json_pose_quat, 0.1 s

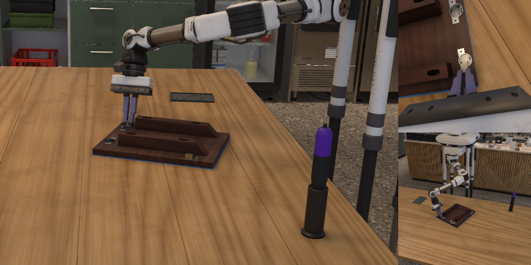R 812 75 33, 10 37 -92, 95 -31 -2, 6. Base. Camera 886 1872 591, -14 -94 -31, -99 14 5
{"arm": {"position": [0.812, 0.075, 0.033], "rotation": [0.123, -0.794, -0.575, -0.154], "gripper": 0.006}, "base": [0.000, 0.000, 0.000]}

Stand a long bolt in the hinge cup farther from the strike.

{"arm": {"position": [0.809, 0.078, 0.030], "rotation": [0.125, -0.794, -0.575, -0.151], "gripper": 0.000}}
